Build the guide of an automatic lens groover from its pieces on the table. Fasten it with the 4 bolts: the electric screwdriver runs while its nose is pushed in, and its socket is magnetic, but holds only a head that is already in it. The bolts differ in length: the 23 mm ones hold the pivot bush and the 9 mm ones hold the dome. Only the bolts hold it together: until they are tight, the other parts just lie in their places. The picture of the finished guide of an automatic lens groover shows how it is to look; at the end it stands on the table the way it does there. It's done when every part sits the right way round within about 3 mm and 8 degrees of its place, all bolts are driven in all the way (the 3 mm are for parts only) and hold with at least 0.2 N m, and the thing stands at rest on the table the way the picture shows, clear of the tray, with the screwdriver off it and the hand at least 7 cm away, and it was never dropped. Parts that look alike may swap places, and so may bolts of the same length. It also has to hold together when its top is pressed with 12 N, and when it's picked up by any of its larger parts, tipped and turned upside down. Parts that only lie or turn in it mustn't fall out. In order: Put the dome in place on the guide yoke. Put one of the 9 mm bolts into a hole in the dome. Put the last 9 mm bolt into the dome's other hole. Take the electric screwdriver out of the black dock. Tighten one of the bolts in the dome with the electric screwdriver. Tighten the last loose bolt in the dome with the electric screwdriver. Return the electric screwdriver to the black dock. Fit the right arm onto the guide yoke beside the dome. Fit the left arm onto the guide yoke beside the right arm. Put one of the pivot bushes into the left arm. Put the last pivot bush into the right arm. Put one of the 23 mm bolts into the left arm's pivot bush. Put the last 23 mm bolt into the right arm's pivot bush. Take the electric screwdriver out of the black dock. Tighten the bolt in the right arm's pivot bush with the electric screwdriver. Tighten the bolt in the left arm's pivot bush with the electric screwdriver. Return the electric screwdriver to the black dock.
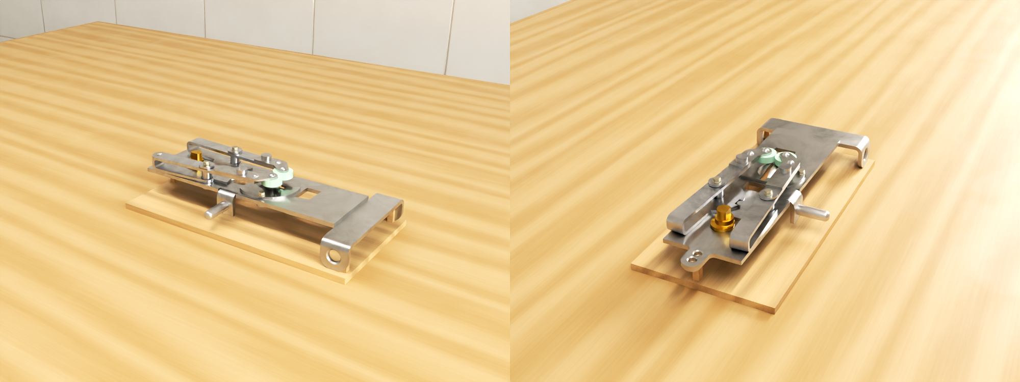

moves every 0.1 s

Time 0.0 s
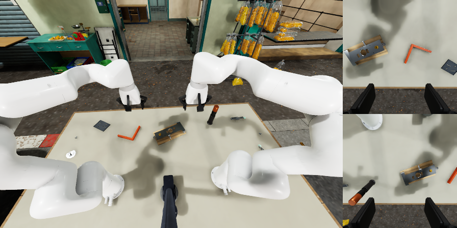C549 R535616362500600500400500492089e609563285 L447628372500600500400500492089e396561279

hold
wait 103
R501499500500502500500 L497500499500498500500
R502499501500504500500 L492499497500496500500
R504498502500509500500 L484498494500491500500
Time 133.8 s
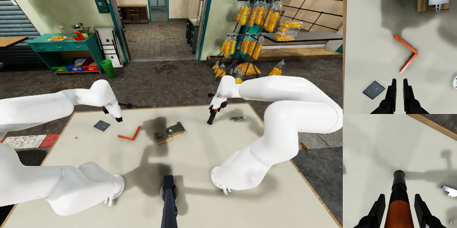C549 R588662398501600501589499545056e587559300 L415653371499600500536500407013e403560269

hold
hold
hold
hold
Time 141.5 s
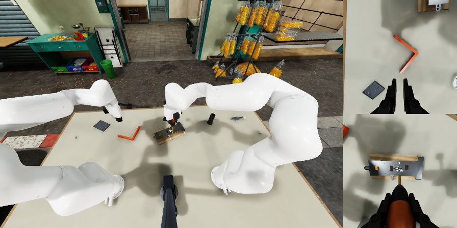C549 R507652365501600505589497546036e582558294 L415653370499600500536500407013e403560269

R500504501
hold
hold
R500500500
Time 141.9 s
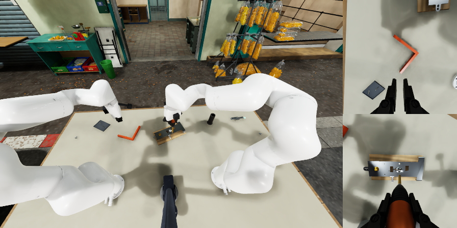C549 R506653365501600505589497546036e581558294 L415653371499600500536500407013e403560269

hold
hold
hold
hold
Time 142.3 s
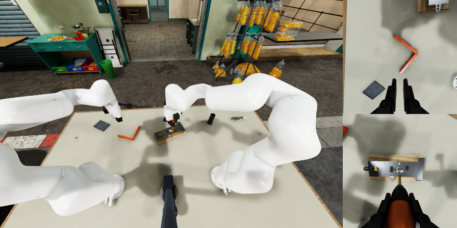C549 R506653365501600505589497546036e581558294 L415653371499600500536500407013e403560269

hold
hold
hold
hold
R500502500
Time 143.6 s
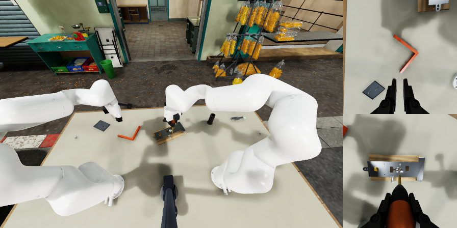C549 R506654365500600506589497546036e581558294 L415653371499600500536500407013e403560269

R501505499
hold
hold
hold
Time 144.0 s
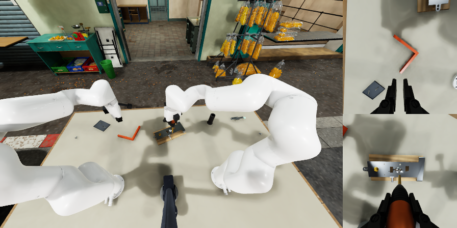C549 R506654365500600506589497546036e581558294 L415653371499600500536500407013e403560269

hold
hold
hold
hold
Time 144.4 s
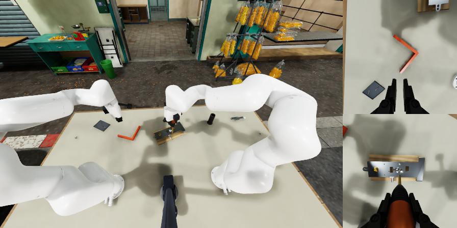C549 R506654365500600506589497546036e581558294 L415653371499600500536500407013e403560269

hold
hold
hold
R501504500
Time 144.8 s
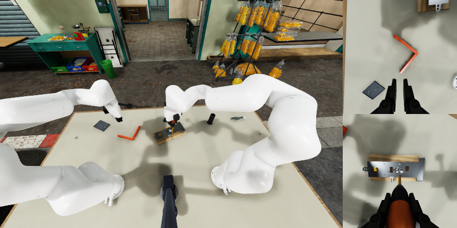C549 R506654365500600506589497546036e581558294 L415653371499600500536500407013e403560269

R502504501498500499500
R502505503497500499500
R502505503496500499500
R502504503
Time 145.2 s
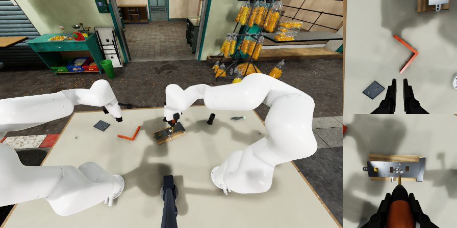C549 R506655366500600503589498546036e580558296 L415653371499600500536500407013e403560269

R502505502497501499500
hold
hold
hold
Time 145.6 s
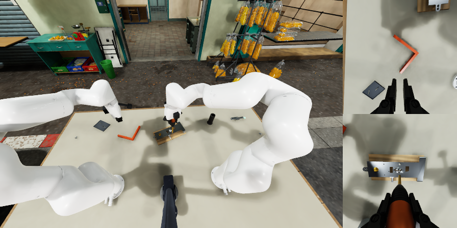C549 R507655367500600501589499545036e579558296 L415653371499600500536500407013e403560269

hold
R502505500
hold
hold
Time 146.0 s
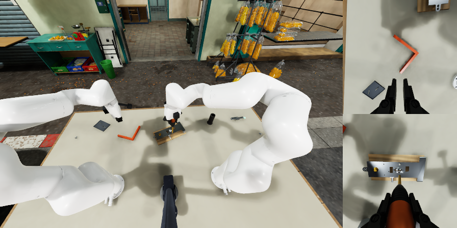C549 R506655367500600501589499546036e579558297 L415653371499600500536500407013e403560269

hold
R502505499
hold
hold
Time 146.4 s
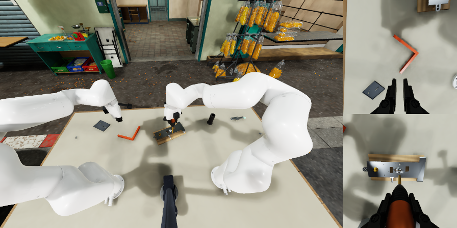C549 R506655367500600501589499546036e579558297 L415653371499600500536500407013e403560269

hold
hold
R502506499
R502505499
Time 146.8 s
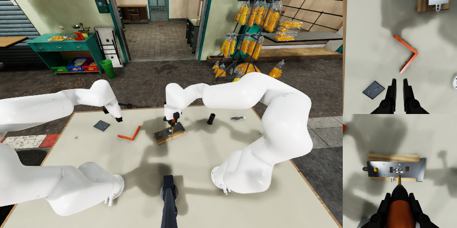C549 R506655367500600501589499546036e578558297 L415653371499600500536500407013e403560269

hold
hold
hold
hold
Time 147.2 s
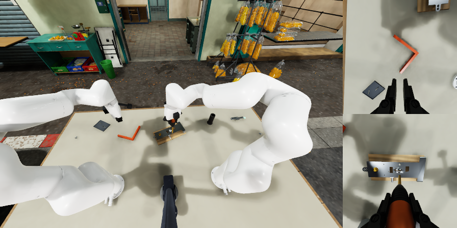C549 R506655367500600501589499546036e578558297 L415653371499600500536500407013e403560269

hold
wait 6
Re493500497
hold
hold
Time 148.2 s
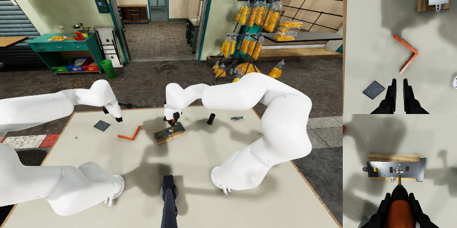C549 R507655367500600501589499545036e577558295 L415653371500600500536500407013e403560269

hold
R501504500
R500502500
R500493500
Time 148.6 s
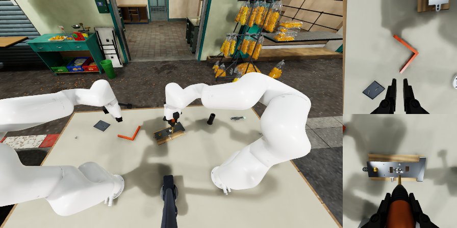C549 R506655367501600500589499545036e577558296 L415653371499600500536500407013e403560269

R501485499
R501483499
R499484501
R499492501
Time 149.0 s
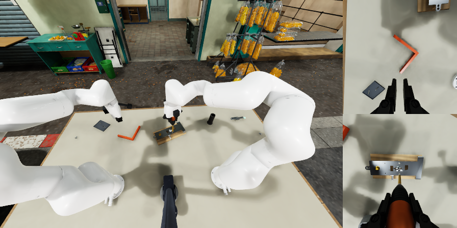C549 R507650367501600500589499545036e578558294 L415653371499600500536500407013e403560269

hold
hold
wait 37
R499499502
R495500505500499499500
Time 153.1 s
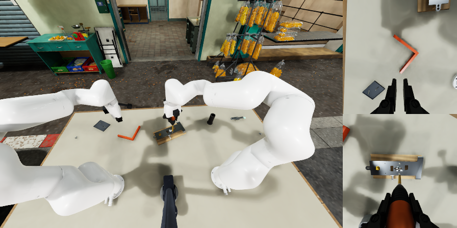C549 R506649367501600500589499545036e578558294 L415653371499600500536500407013e403560269

R491501511501500498500
R486501515502500497500
R484501518503500496500
R485504516503500496500
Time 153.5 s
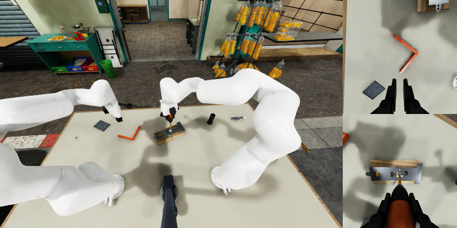C549 R502650372504600502589495545036e573559301 L415653371499600500536500407013e403560269

R490507512
R495508507
R498507503
R500504500
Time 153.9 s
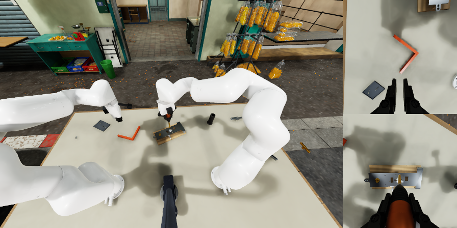C549 R498653376507600504589492545036e569560305 L415653371499600500536500407013e403560269

hold
R500502499
hold
hold
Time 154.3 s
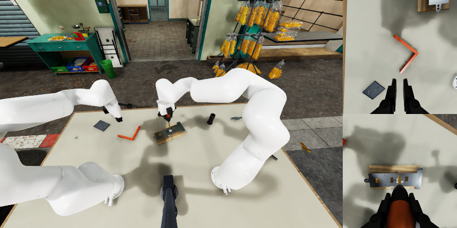C549 R498653376507600504589491545036e569560305 L415653371500600500536500407013e403560269

hold
hold
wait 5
R501503499
R501504499
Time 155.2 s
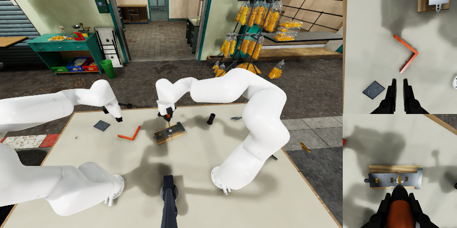C549 R498653376507600505589491545036e569560305 L415653371499600500536500407013e403560269

R501504499
R501504499
R502504499
R502505499
hold
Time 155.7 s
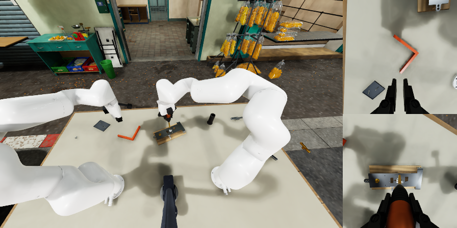C549 R499654376507600505589492545036e569560304 L415653371499600500536500407013e403560269

hold
hold
hold
R501505498
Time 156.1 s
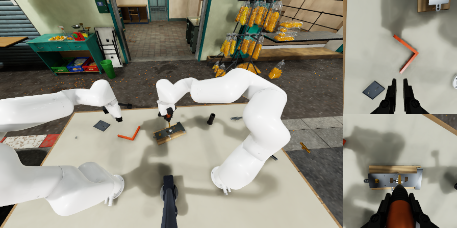C549 R499654377507600505589491545036e569560304 L415653371499600500536500407013e403560269

hold
hold
R501505499
hold
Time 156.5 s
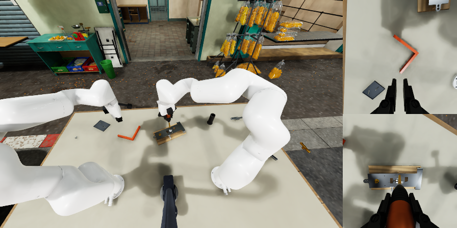C549 R499654376507600505589491545036e569560305 L415653371499600500536500407013e403560269

hold
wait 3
R502504499
R504504499498500501500
R505504500497500503500
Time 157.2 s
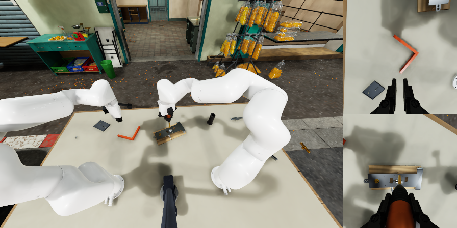C549 R499654377506600504589493545036e569560304 L415653371499600500536500407013e403560269

R506505501497500503500
R506505501497500503500
R506504501497500502500
R505505500498500502500
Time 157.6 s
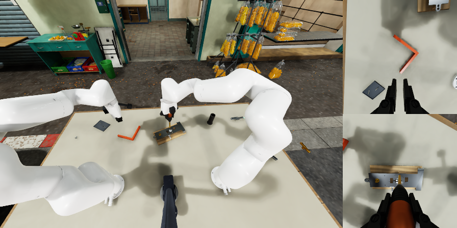C549 R501654378501600501589499546036e571560304 L415653371500600500536500407013e403560269

hold
hold
hold
R502505499
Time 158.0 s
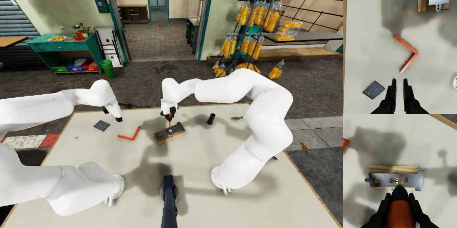C549 R501654378500600501589499546036e571560304 L415653371499600500536500407013e403560269

hold
R502506499
hold
R502505498499500499500
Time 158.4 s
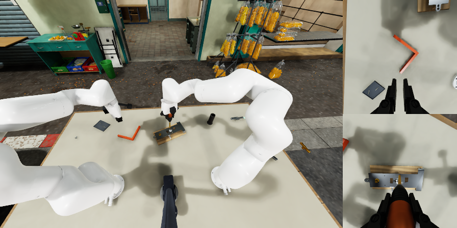C549 R501655378500600501589499546036e571560304 L415653371499600500536500407013e403560269

hold
R502505498
hold
R502506499
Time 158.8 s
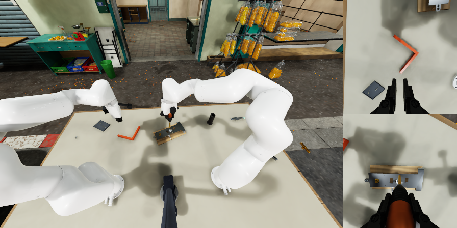C549 R501655378500600501589499546036e571560304 L415653371499600500536500407013e403560269

hold
hold
hold
hold
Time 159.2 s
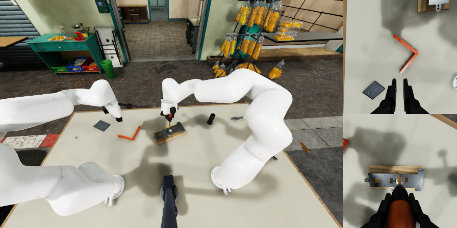C549 R501655378500600501589499546036e571560304 L415653371499600500536500407013e403560269

hold
hold
R502506498
hold
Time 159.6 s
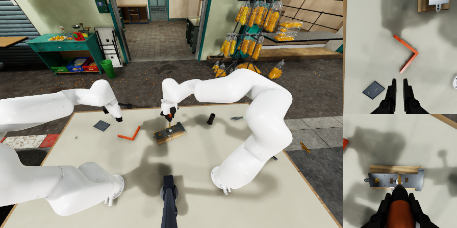C549 R501655378500600501589499546036e571560304 L415653371499600500536500407013e403560269

hold
hold
hold
hold
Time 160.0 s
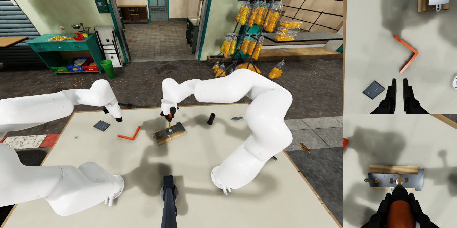C549 R501655378500600501589499546036e571560304 L415653371499600500536500407013e403560269

hold
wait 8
R501505499
R500503500
R500497501
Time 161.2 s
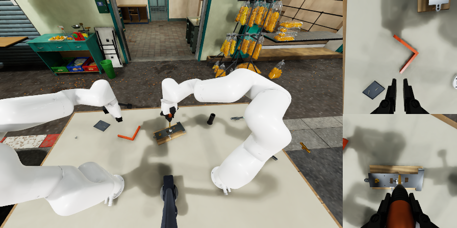C549 R501655378501600500589499546036e571560304 L415653371499600500536500407013e403560269

R500488501
R501484500
R500481501
R500489500
